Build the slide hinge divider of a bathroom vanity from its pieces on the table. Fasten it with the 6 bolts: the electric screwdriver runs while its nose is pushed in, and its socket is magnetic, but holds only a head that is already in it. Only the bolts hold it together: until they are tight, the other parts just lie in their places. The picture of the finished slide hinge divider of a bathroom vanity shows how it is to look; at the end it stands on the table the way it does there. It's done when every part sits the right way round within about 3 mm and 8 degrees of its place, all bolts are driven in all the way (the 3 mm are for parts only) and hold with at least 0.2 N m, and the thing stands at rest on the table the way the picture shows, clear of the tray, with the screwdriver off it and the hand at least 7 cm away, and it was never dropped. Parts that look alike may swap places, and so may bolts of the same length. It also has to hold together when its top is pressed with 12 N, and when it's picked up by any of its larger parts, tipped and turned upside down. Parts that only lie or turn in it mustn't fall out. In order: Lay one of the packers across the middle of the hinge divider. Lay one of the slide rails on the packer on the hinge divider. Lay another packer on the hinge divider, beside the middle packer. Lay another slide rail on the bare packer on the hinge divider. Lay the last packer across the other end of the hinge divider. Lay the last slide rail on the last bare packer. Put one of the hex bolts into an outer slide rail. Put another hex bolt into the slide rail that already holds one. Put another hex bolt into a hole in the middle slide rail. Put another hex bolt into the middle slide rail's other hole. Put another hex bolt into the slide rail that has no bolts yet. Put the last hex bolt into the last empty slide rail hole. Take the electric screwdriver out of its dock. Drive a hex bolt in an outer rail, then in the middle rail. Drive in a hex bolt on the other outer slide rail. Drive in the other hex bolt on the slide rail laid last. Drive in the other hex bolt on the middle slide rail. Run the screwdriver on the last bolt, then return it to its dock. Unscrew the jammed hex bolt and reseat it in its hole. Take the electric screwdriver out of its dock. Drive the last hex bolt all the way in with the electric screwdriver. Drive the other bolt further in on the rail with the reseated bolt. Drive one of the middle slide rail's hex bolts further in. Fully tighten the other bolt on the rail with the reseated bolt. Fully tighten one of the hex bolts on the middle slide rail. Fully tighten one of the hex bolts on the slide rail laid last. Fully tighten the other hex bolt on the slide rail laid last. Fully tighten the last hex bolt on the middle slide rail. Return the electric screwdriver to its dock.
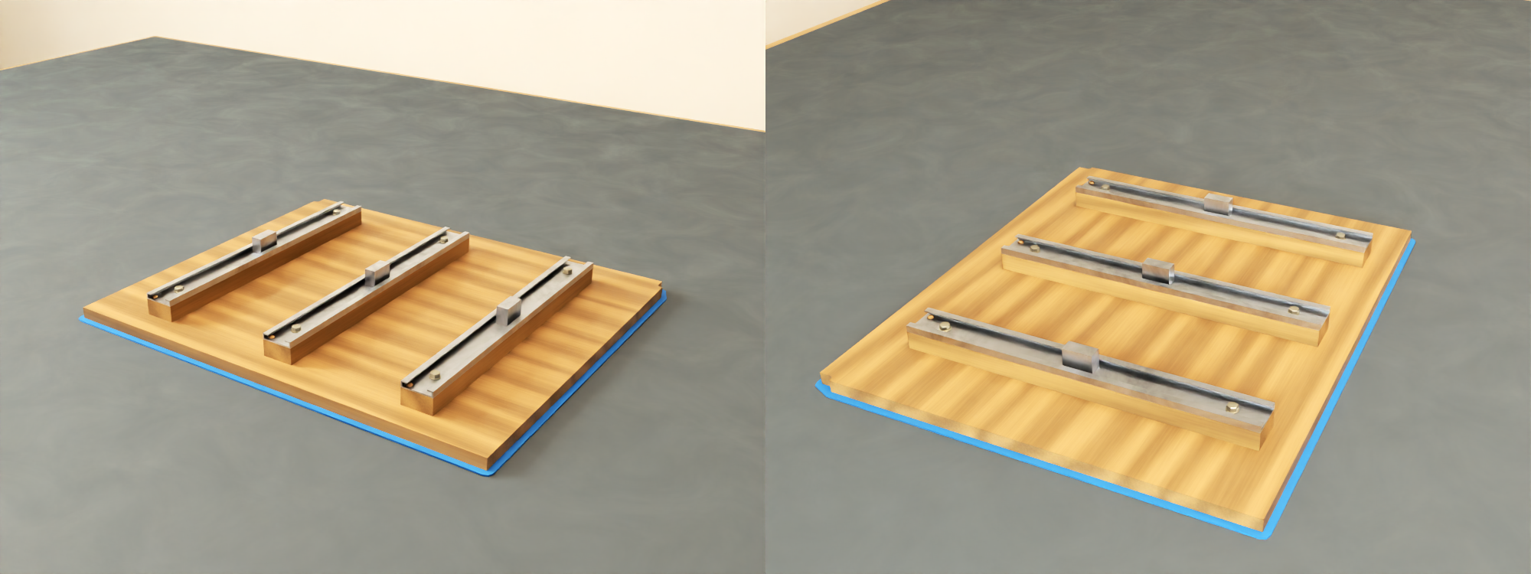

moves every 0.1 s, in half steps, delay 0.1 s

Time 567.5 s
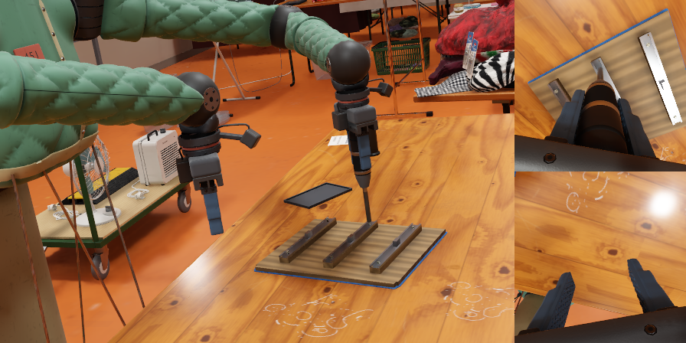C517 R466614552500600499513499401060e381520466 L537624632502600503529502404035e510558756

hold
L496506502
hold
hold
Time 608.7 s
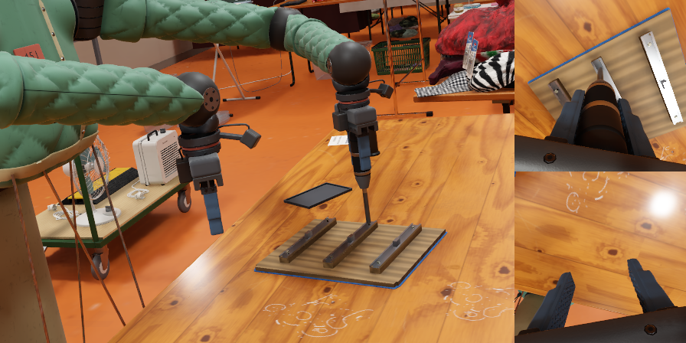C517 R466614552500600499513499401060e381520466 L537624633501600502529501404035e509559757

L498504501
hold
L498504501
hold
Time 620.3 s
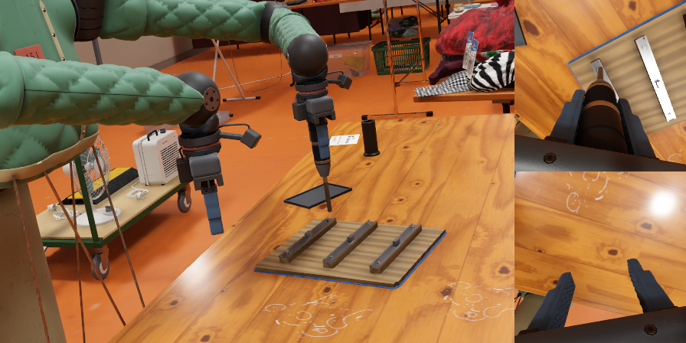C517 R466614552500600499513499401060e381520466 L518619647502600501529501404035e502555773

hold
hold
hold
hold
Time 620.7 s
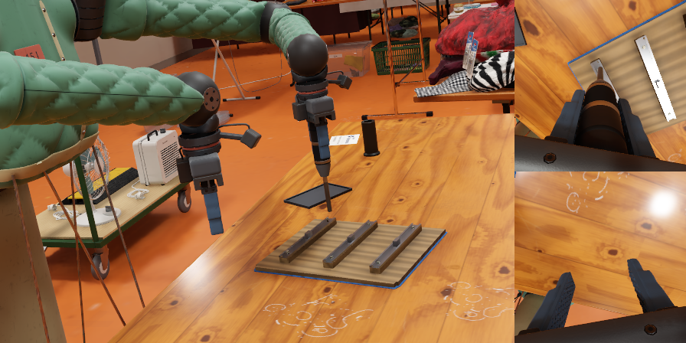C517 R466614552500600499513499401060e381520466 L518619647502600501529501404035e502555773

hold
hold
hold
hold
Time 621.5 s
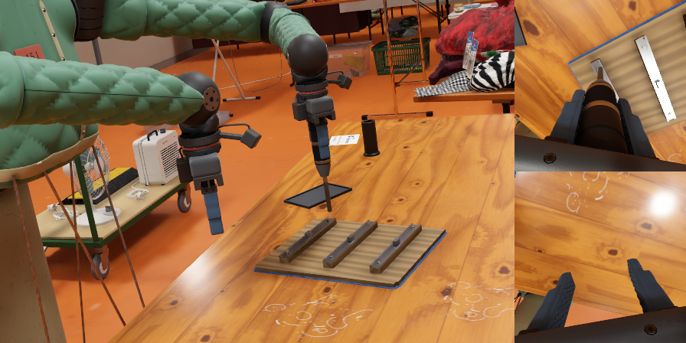C517 R466614552500600499513499401060e381520466 L518619647502600501529501404035e502555773

hold
hold
hold
hold
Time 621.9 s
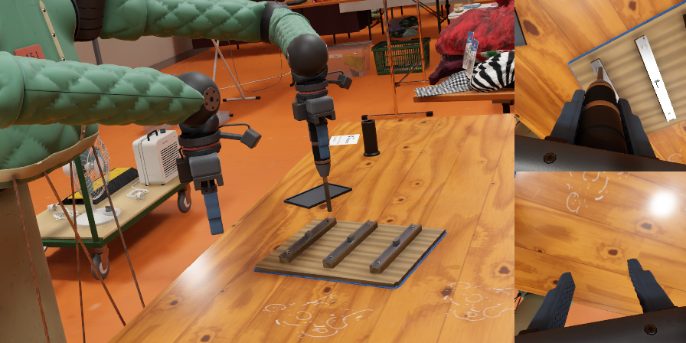C517 R466614552500600499513499401060e381520466 L518619647502600501529501404035e502555773

hold
hold
hold
hold
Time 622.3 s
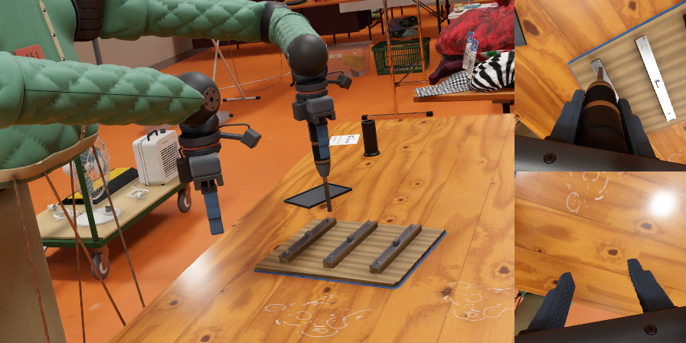C517 R466614552500600499513499401060e381520466 L518619647502600501529501404035e502555773

hold
hold
hold
hold
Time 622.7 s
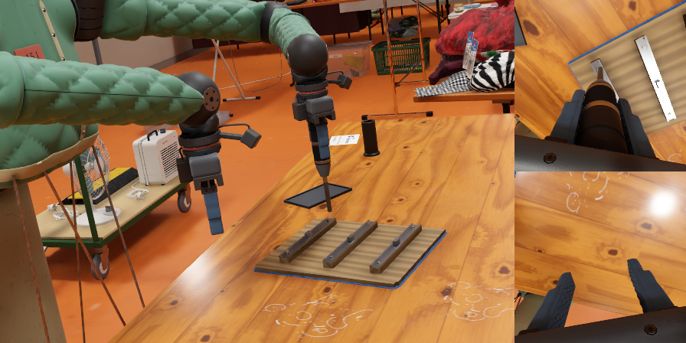C517 R466614552500600499513499401060e381520466 L518619647502600501529501404035e502555773

hold
hold
hold
hold
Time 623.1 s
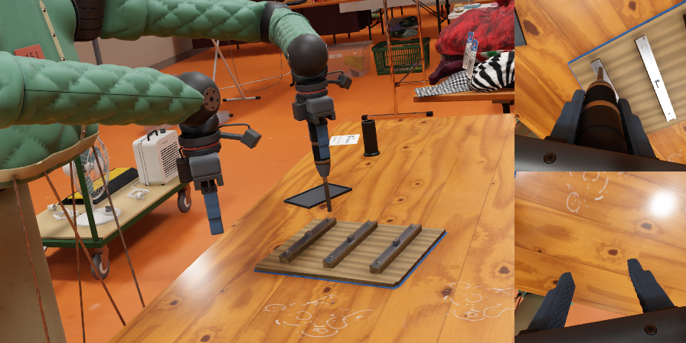C517 R466614552500600499513499401060e381520466 L518619647502600501529501404035e502555773

hold
hold
hold
hold
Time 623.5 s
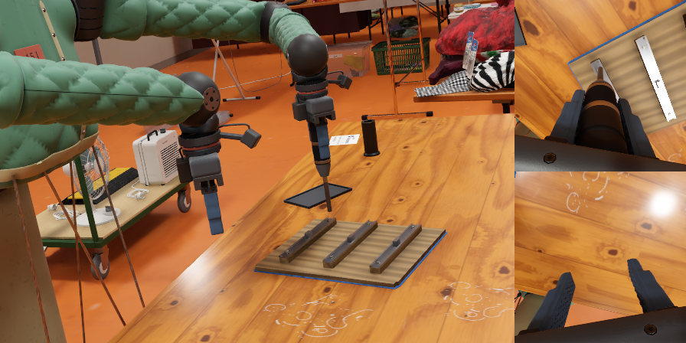C517 R466614552500600499513499401060e381520466 L518619647502600501529501404035e502555773

hold
hold
hold
hold
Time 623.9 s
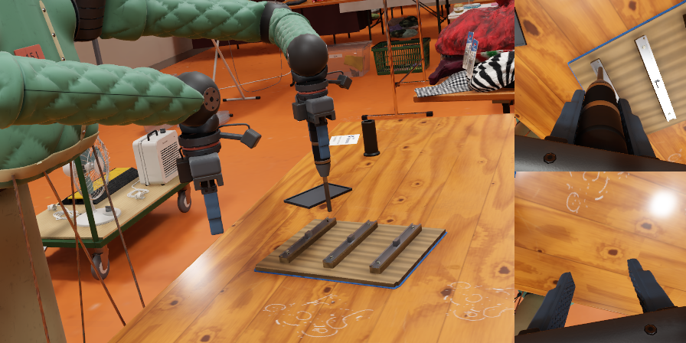C517 R466614552500600499513499401060e381520466 L518619647502600501529501404035e502555773

hold
hold
hold
hold
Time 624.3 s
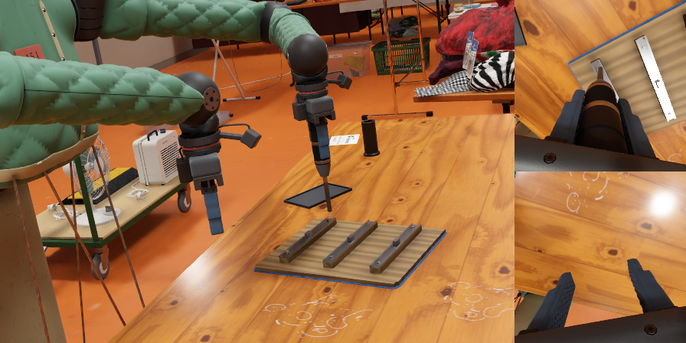C517 R466614552500600499513499401060e381520466 L518619647502600501529501404035e502555773

hold
hold
hold
hold
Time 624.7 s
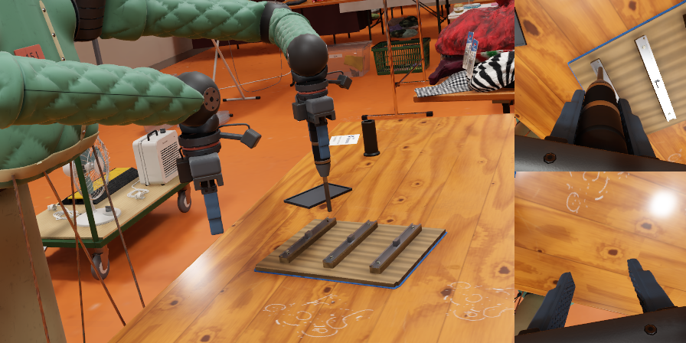C517 R466614552500600499513499401060e381520466 L518619647502600501529501404035e502555773

hold
hold
hold
hold
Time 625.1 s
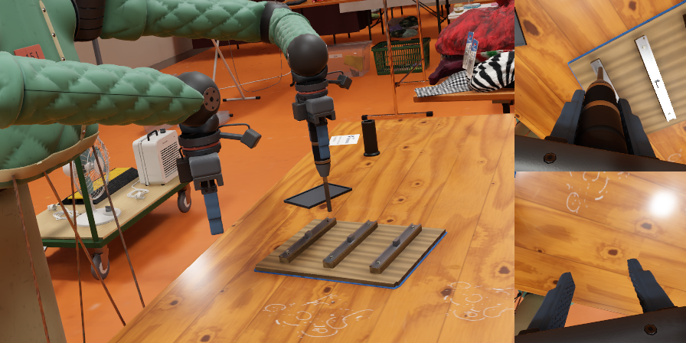C517 R466614552500600499513499401060e381520466 L518619647502600501529501404035e502555773

hold
hold
hold
hold
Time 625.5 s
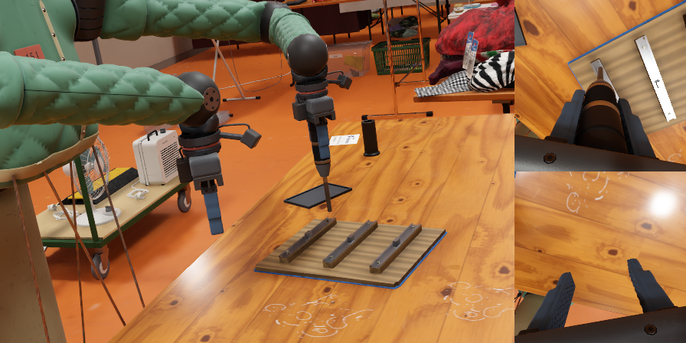C517 R466614552500600499513499401060e381520466 L518619647502600501529501404035e502555773

hold
hold
L496496500
L494500501
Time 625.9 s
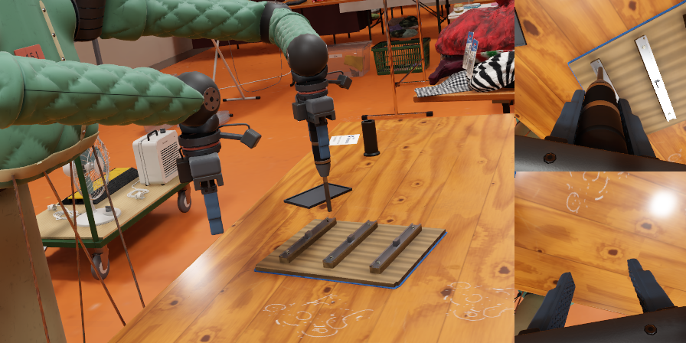C517 R466614552500600499513499401060e381520466 L518619647502600501529501404035e502555773

L493504499
L493504499
L491504500
L491504500
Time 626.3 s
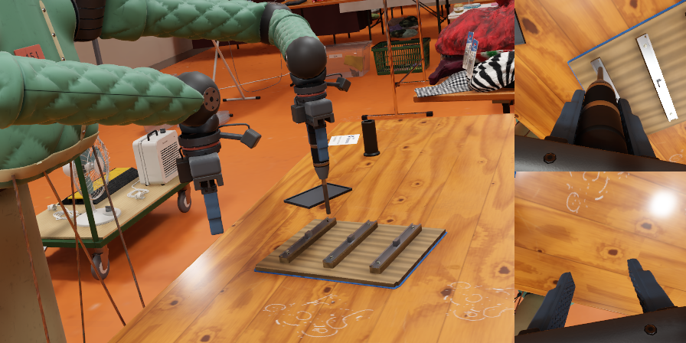C517 R466614552500600499513499401060e381520466 L517620647502600501529501404035e502556773

L493504499
L496502500
L498502501
L498502501
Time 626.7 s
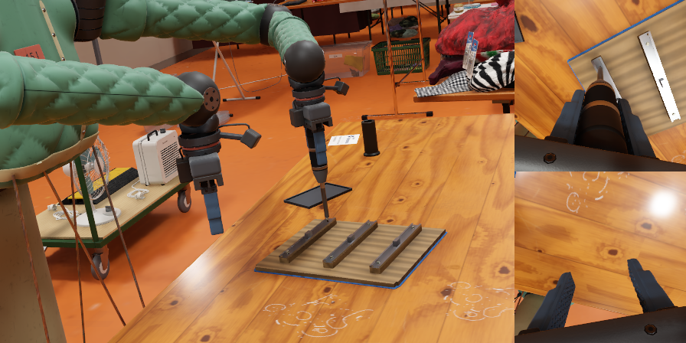C517 R466614552500600499513499401060e381520466 L516622646502600501529501404035e502557773

L497502499
L497502499
L500504500
L500506500
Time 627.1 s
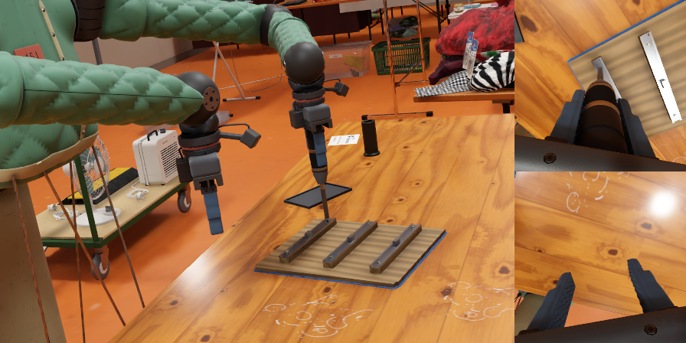C517 R466614552500600499513499401060e381520466 L516623646502600502529501404035e502557773

L500506500
L500506500
L499506498501500497500
hold
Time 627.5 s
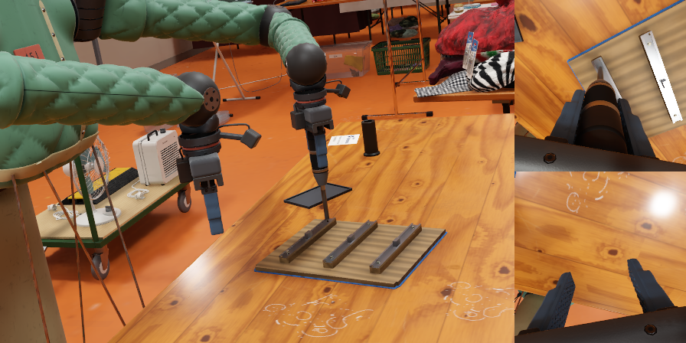C517 R466614552500600499513499401060e381520466 L516624646501600501529501404035e502558772

hold
hold
L499504503
hold
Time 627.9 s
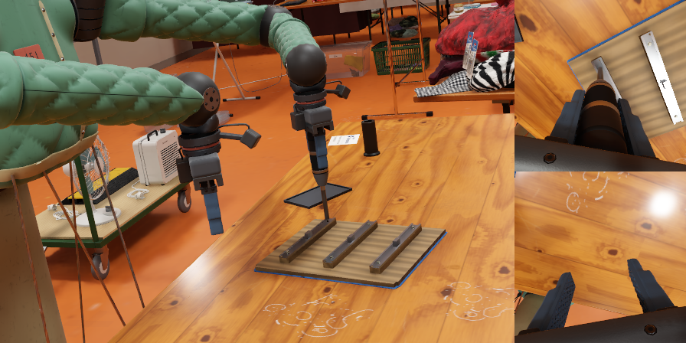C517 R466614552500600499513499401060e381520466 L516624646501600502529502404035e502558772

hold
hold
L498504501
hold
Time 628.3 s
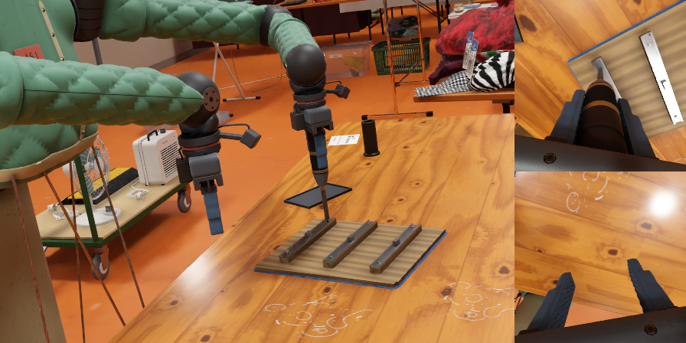C517 R466614552500600499513499401060e381520466 L516624646501600502529502404035e502558772

hold
hold
L498506501
hold
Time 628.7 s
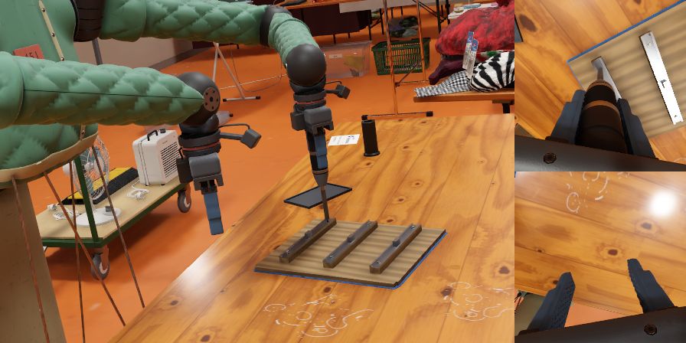C517 R466614552500600499513499401060e381520466 L516624646501600502529502404035e502558772

hold
hold
L498496501
hold
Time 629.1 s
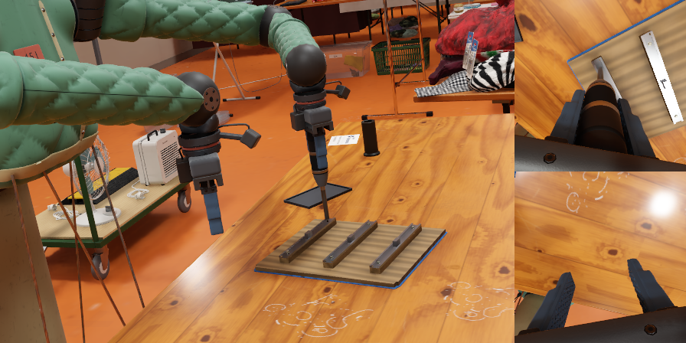C517 R466614552500600499513499401060e381520466 L516624646501600502529502404035e502558772

hold
hold
hold
hold
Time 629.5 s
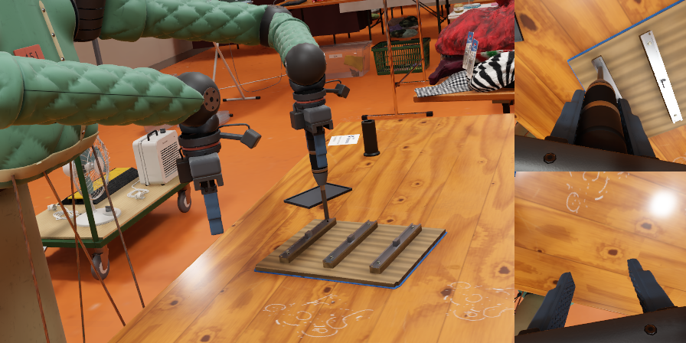C517 R466614552500600499513499401060e381520466 L516623646501600502529502404034e502558772

hold
hold
hold
L501504502
hold
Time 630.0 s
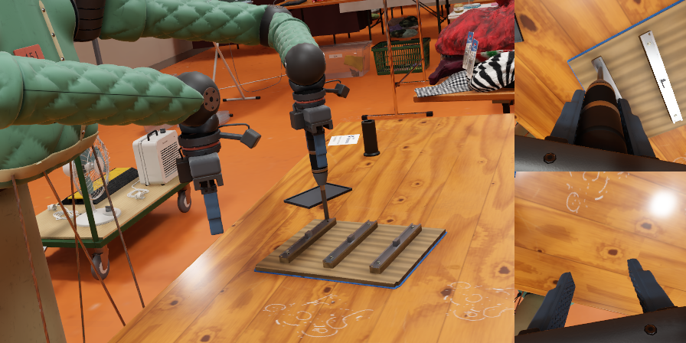C517 R466614552500600499513499401060e381520466 L516623646501600502529501404035e502558772

L500504500
hold
hold
L500504500
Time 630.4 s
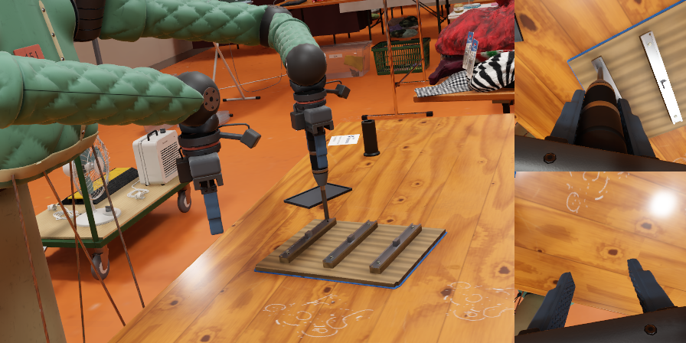C517 R466614552500600499513499401060e381520466 L516624646501600502529502404034e502558772

L498496501
hold
hold
L498500501
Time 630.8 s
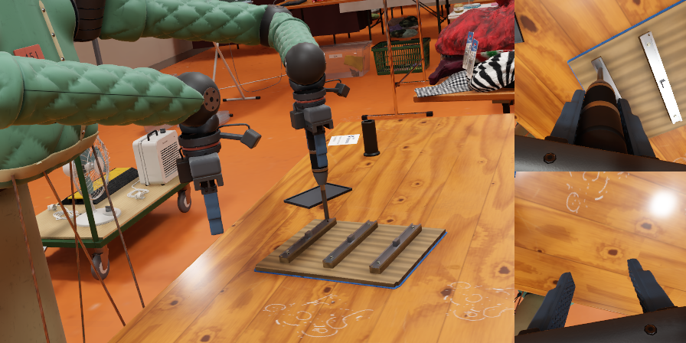C517 R466615552500600499513499401060e381520466 L516623646502600502529502404035e502558772

hold
hold
hold
hold
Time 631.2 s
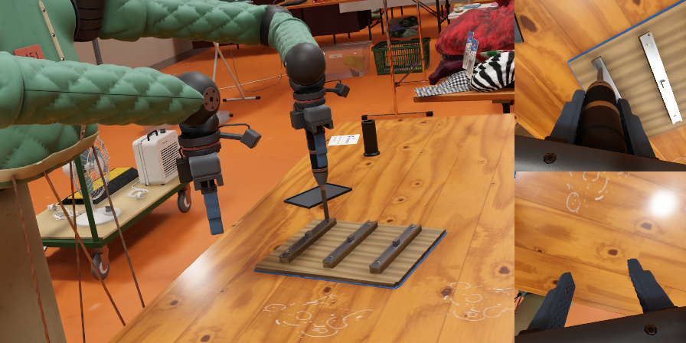C517 R466614552500600499513499401060e381520466 L516623646502600502529501404035e502558772

hold
L500502500
hold
L500504500
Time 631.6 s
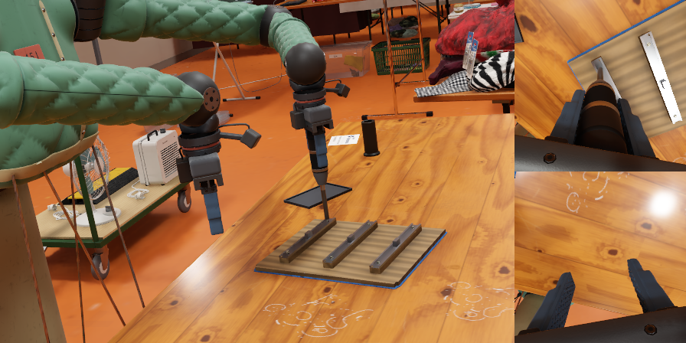C517 R466614552500600499513499401060e381520466 L516623646501600502529502404035e502558772

L498504501
L498506501
hold
hold
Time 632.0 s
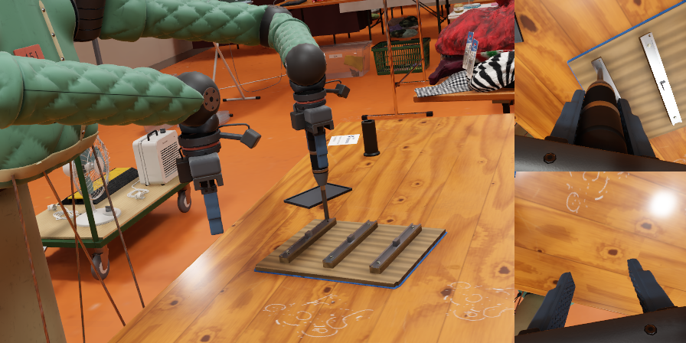C517 R466614552500600499513499401060e381520466 L516624646501600502530502404035e502558772

hold
L498504501
hold
hold
